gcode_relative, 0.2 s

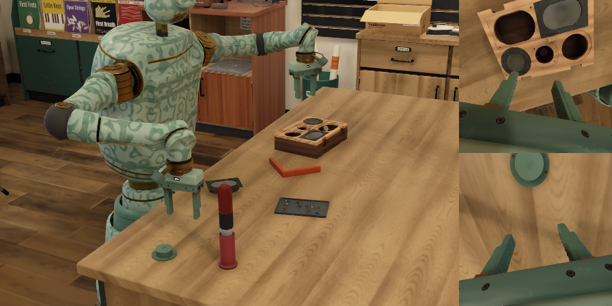R 428 -412 79, 0 1 -100, -99 -10 0, 68. L 442 397 178, 1 0 -100, -58 -82 0, 53. Base. Camera 1280 -1668 855, -45 81 -38, 88 48 -3

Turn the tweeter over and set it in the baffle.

M100 (base) 0.0 -38.9 0.0
